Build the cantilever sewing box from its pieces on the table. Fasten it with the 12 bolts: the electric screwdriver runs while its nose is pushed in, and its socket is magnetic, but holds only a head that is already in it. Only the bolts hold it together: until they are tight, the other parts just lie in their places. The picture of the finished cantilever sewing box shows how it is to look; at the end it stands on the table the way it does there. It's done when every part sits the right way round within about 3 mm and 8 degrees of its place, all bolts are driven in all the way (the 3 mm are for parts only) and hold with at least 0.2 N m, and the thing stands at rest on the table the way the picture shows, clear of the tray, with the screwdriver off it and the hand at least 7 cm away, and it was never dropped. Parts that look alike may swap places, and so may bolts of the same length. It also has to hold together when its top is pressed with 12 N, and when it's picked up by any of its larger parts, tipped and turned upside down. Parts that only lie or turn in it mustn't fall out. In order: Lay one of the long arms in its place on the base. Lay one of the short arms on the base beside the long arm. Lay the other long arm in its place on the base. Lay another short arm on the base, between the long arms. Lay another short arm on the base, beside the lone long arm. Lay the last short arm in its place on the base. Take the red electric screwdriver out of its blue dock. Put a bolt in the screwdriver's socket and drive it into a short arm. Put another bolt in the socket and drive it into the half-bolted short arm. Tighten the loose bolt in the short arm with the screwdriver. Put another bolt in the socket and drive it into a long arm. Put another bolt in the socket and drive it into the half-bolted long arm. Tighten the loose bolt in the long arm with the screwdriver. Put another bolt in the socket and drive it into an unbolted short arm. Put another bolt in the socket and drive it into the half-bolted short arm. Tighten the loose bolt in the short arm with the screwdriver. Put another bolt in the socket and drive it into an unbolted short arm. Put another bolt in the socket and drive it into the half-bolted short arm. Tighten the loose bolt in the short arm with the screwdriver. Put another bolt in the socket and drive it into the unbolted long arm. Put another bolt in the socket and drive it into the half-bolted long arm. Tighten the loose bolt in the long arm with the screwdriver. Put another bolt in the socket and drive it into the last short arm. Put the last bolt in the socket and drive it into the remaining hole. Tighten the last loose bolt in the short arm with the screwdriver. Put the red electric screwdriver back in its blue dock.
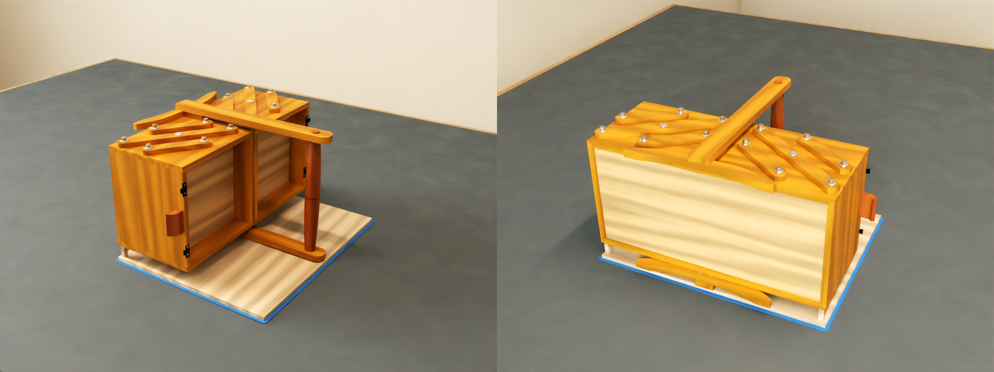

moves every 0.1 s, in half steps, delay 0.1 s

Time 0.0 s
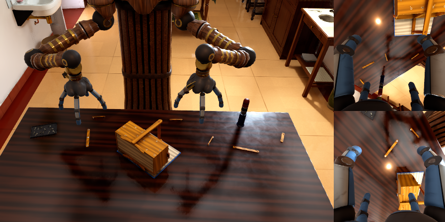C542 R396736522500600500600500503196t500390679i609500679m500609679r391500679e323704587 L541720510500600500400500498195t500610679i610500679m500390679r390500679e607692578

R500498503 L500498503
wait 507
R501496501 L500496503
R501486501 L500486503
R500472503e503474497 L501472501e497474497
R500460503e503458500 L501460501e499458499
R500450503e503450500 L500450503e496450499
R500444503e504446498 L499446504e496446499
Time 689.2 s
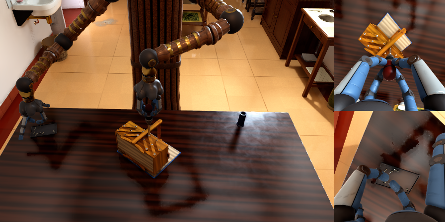C542 R309794552492600501597508478010t500485663i644500659m500515663r354500658e343712652 L480723501497600499563503577028t500523677i522500677m501476678r476500678e573631550

Lt503473482
Lt503473482
Lt503473482
Lt503473482
Lt503473482
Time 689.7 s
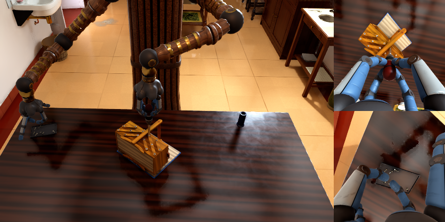C542 R309793552492600501597508478010t500485663i644500659m500515663r354500658e343712652 L480723501497600499563503577028t500523677i522500677m501476678r476500678e573631550

Lt503473482
Lt503473482
Lt503473482
Lt503473482
Lt503473483
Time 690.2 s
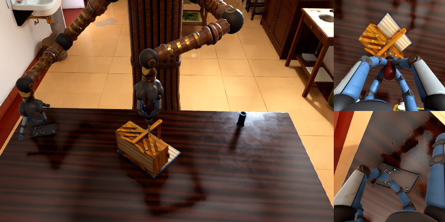C542 R309794552492600501597508478010t500485663i644500659m500515663r354500658e343712652 L480723501497600499563503577028t500523677i522500677m501476678r476500678e573631550

Lt503473483
Lt503473482
Lt503473482
Lt503473482
Lt503473483
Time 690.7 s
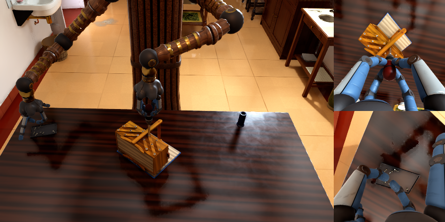C542 R309794552492600501597508478010t500485663i644500659m500515663r354500658e343712652 L480723501497600499563503577028t500523677i522500677m501476678r476500678e573631550

L503494503t503473483
L501490501t503473482
L501490501t503473482
Lt503473483
Lt503473483
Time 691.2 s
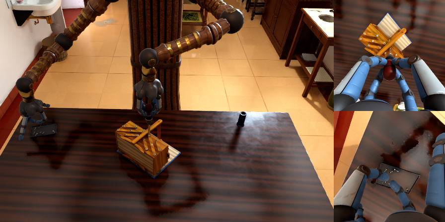C542 R310794552492600501597508478010t500485663i644500659m500515663r354500658e343712652 L480722501497600499563503577028t500523677i522500677m501476678r476500678e573630550

Lt503473483
Lt503473482
Lt503473482
Lt503473483
Lt503473483
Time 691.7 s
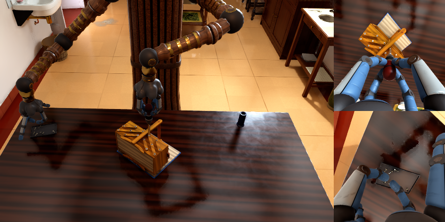C542 R309793552492600501597508478010t500485663i644500659m500515663r354500658e343712652 L480722501497600499563503577028t500523677i522500677m501476678r476500678e573630550

Lt503473483
Lt503473482
Lt503473482
Lt503473483
Lt503473483
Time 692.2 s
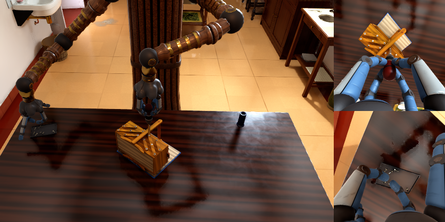C542 R309794552492600501597508478010t500485663i644500659m500515663r354500658e343712652 L480722501497600499563503577028t500523677i522500677m501476678r476500678e573630550

Lt503473483
Lt503473483
Lt503473483
Lt503473483
Lt503473483
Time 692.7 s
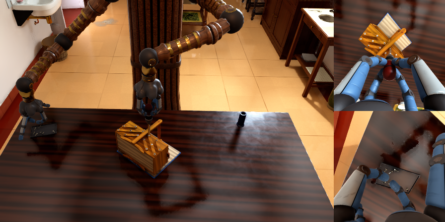C542 R309794552492600501597508478010t500485663i644500659m500515663r354500658e343712652 L480722501497600499563503577028t500523678i522500677m501476678r476500678e573630550

Lt503473482
Lt503473482
Lt503473483
Lt503473483
Lt503473483
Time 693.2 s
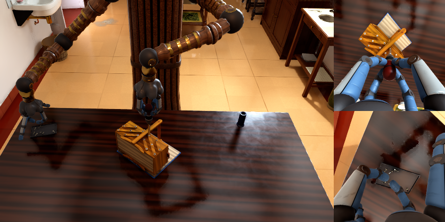C542 R309794552492600501597508478010t500485663i644500659m500515663r354500658e343712652 L480722501497600499563503577028t500523677i522500677m501476678r476500678e573630550

Lt503473483
Lt503473483
Lt503473483
Lt503473483
Lt503473483
L502498504t503473483
L502502504t503473483
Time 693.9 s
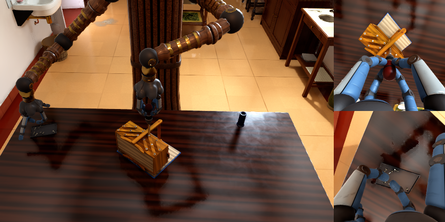C542 R309794552492600501597508478010t500485663i644500659m500515663r354500658e343712652 L480722501497600499563503577028t500523678i522500677m501476678r476500678e573630550

L502504504t503473483
Lt503473483
Lt503473483
Lt503473483
Lt503473483
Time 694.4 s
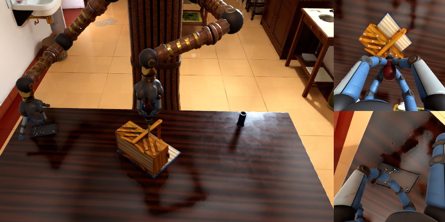C542 R309793552492600501597508478010t500485663i644500659m500515663r354500658e343712652 L480723501497600499563503577028t500523678i522500677m501476678r476500678e573631550

Lt503473483
Lt503473483
Lt503473483
Lt503473483
Lt503473483
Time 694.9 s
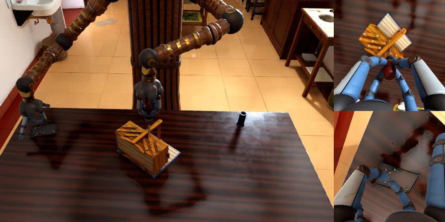C542 R310794552492600501597508478010t500485663i644500659m500515663r354500658e343712652 L480723501497600499563503577028t500523678i522500677m501476678r476500678e573631550

Lt503473483
Lt503473483
Lt503473483
Lt503473483
Lt503473483
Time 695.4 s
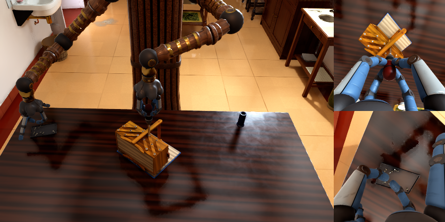C542 R309794552492600501597508478010t500485663i644500659m500515663r354500658e343712652 L480723501497600499563503577028t500523678i522500677m501476678r476500678e573631550

Lt503473483
Lt503473483
Lt503473482
Lt503473482
Lt503473483
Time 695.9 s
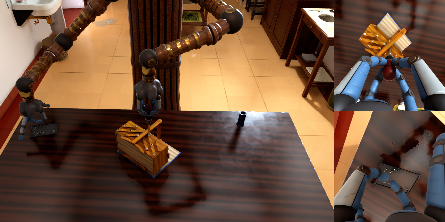C542 R309794552492600501597508478010t500485663i644500659m500515663r354500658e343712652 L480723501497600499563503577028t500523677i522500677m501476678r476500678e573631550

Lt503473483
Lt503473483
Lt503473482
Lt503473482
Lt503473483
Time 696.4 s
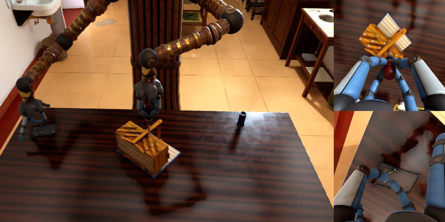C542 R309794552492600501597508478010t500485663i644500659m500515663r354500658e343712652 L480723501497600499563503577028t500523677i522500677m501476678r476500678e573631550

Lt503473483
Lt503473483
Lt503473482m499542469
Lt503473482
Lt503473482
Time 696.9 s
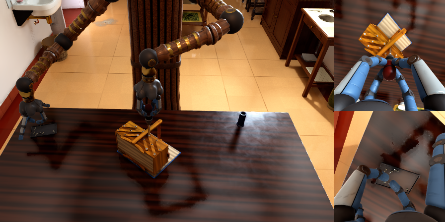C542 R309794552492600501597508478010t500485663i644500659m500515663r354500658e343712652 L480723501497600499563503577028t500523677i522500677m501476678r476500678e573631550

L503500503t503473483
Lt503473483
L503502503t503473482
Lt503473482
Lt503473482
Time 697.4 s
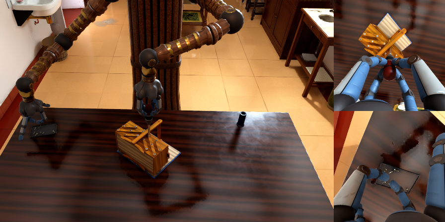C542 R309793552492600501597508478010t500485663i644500659m500515663r354500658e343712652 L480723501497600499563503577028t500523677i522500677m501476678r476500678e573631550

L501502501t503473482
Lt503473483
L503502503t503473483
L503504503t503473483
Lt503473483
